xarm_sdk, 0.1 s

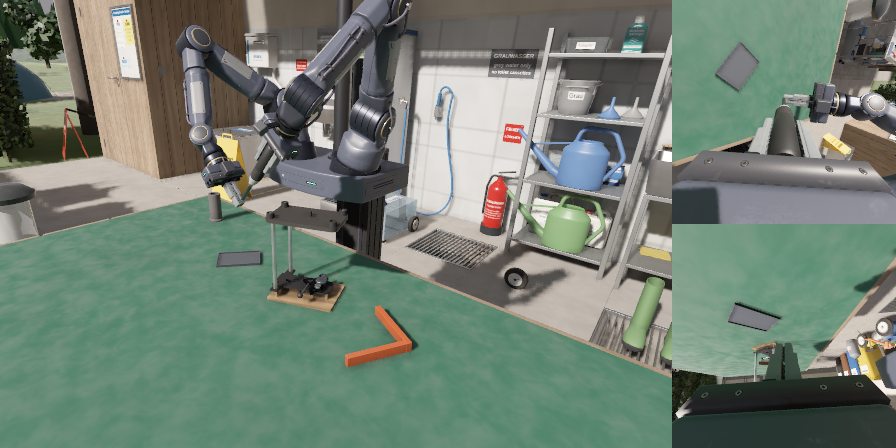R 411 -3 126, -1 69 -72, -100 -1 1, 2. L 417 129 264, 1 -64 -77, 0 -77 64, 33. Base. Camera 1046 920 501, -70 -61 -37, -66 75 3
right.set_servo_cartesian([411.4, -2.5, 125.7, 179.6, 43.5, -90.0])
right.set_gripper_position(14)
left.set_servo_cartesian([417.0, 128.6, 264.5, 140.0, -0.4, 0.5])
left.set_gripper_position(251)
base.move(0.0, 0.0, 0.0)

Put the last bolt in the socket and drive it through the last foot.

right.set_servo_cartesian([411.3, -2.7, 126.1, 179.7, 43.6, -89.7])
right.set_gripper_position(3)
left.set_servo_cartesian([416.9, 128.7, 265.4, 139.8, -0.4, 0.5])
left.set_gripper_position(1)
base.move(0.0, -0.1, 0.0)
